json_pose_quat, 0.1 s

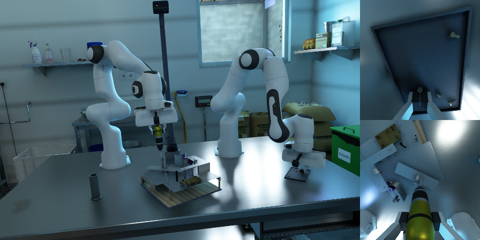R 390 -81 272, 5 4 -100, 0 -100 -4, 35. L 440 627 17, 0 -1 -100, -77 -64 0, 3. Camera 1630 -83 572, -98 9 -20, 10 99 -6
{"right": {"position": [0.390, -0.081, 0.272], "rotation": [0.020, -0.999, 0.003, -0.026], "gripper": 0.035}, "left": {"position": [0.440, 0.627, 0.017], "rotation": [0.003, 0.905, -0.426, 0.003], "gripper": 0.003}}

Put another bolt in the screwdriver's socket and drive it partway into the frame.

{"right": {"position": [0.390, -0.082, 0.273], "rotation": [0.019, -1.000, 0.003, -0.024], "gripper": 0.024}, "left": {"position": [0.439, 0.624, 0.030], "gripper": 0.005}}
